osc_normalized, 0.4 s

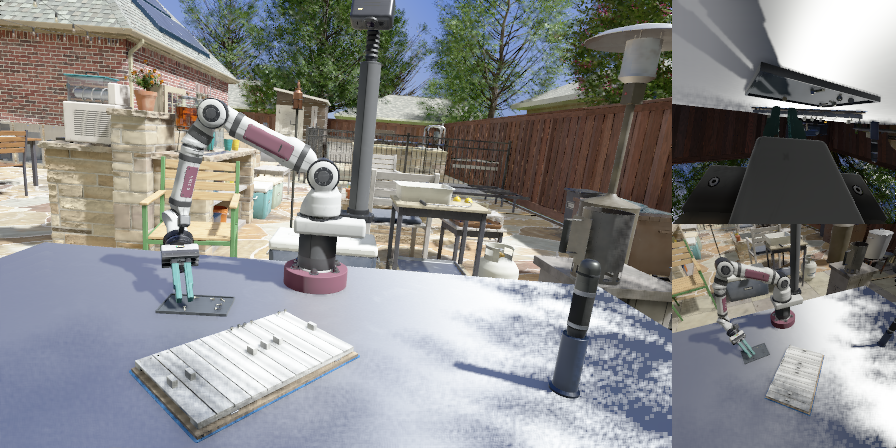R 228 -267 31, 77 38 -51, -45 89 0, 11. Camera 1064 57 396, -98 -1 -21, -3 100 7

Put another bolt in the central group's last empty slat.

[0.001, -0.002, -0.012, 0.001, -0.005, -0.001, 0.73]
